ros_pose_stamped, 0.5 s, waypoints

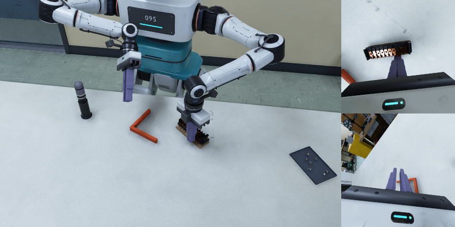R 454 23 173, 75 25 -61, -33 -66 -67, 12. L 440 274 27, 1 0 -100, 52 86 0, 0. Base. Camera 1229 467 961, -67 -24 -70, -33 94 0
right_pose: {position: {x: 0.4538, y: 0.0225, z: 0.1728}, orientation: {x: -0.845, y: 0.305, z: -0.345, w: 0.273}}
right_gripper: {position: 0.0119}
left_pose: {position: {x: 0.4400, y: 0.2742, z: 0.0269}, orientation: {x: 0.268, y: 0.963, z: 0.001, w: 0.006}}
left_gripper: {position: 0.0001}
base: {forward: 0.0000, left: 0.0000, turn_left: 0.000}

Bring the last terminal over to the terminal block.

left_pose: {position: {x: 0.4606, y: 0.2599, z: 0.0415}, orientation: {x: 0.264, y: 0.965, z: 0.001, w: 0.006}}
left_gripper: {position: 0.0002}
